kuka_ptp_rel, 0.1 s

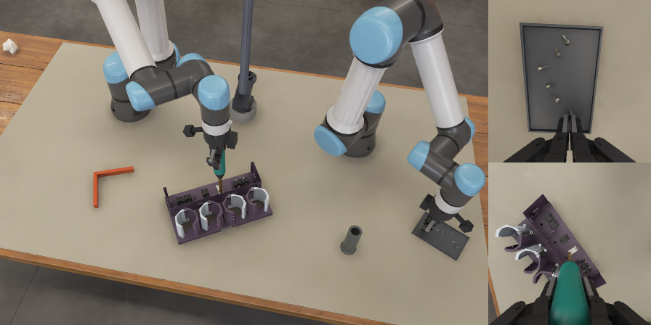R joints 38 6 104 110 90 -47, 379 3 970, -1 0 -100, -100 8 1, 36. L joints -56 6 136 138 89 -172, 377 651 790, -3 -6 -100, 90 -43 0, 2. Camera 1122 219 2011, -58 -11 -81, -19 98 0

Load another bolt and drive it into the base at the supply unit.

R: GRIP(26.3)
L: GRIP(0.0)
